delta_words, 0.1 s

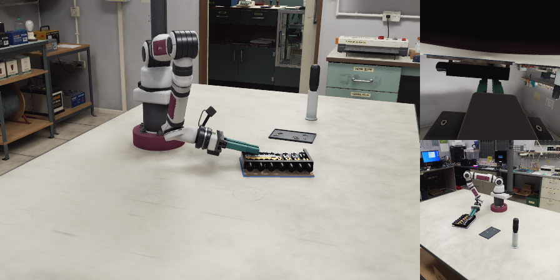R 137 491 1326, 97 23 2, -2 0 100, 10. Camera 532, 0 33 94, 100 -1 0

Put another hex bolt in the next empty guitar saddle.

R left 2 up 14 away 1 ccw 1 tipleft 1
